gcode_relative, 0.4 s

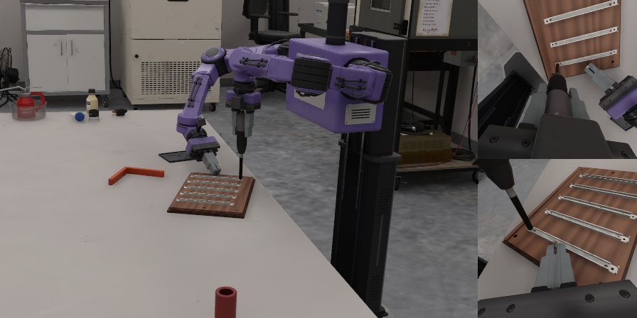R 425 -38 33, -15 84 -53, 98 17 0, 3. L 367 27 170, 0 0 -100, 60 -80 0, 32. Base. Camera 1130 1771 667, -38 -88 -29, -92 39 4

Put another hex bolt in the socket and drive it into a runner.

T1 G91 G1 X2.6 Y-4.7 Z11.5 A1.2 B0.4 C0.0 S5.5
T2 G91 G1 X20.6 Y-25.9 Z39.7 A0.1 B0.0 C-0.4 S21.9
